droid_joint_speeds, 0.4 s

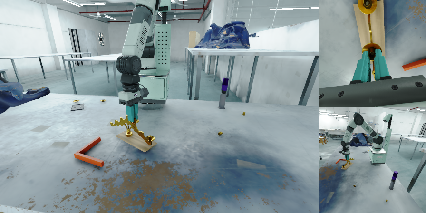R joints -23 47 -22 111 34 29 93, 448 21 113, 0 0 -100, 90 -43 0, 14. Camera 1032 231 401, -92 -14 -36, -15 99 0

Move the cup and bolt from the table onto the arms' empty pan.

[0.00, 0.00, 0.00, 0.00, 0.00, 0.00, 0.00, 0.72]
